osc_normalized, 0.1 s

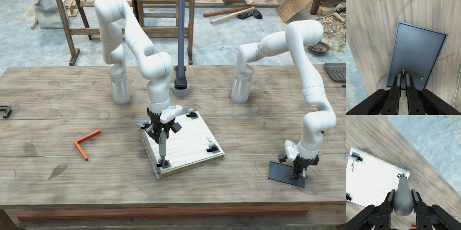R 570 -91 1003, 3 3 -100, 68 -73 -1, 34. L 603 468 797, 0 4 -100, -99 11 0, 8. Camera 1311 -56 1812, -73 1 -69, 1 100 0

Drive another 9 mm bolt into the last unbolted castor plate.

[0.004, -0.002, -0.001, 0.000, 0.000, 0.000, 0.42, 0.000, -0.001, -0.016, 0.000, 0.000, 0.000, 0.79]
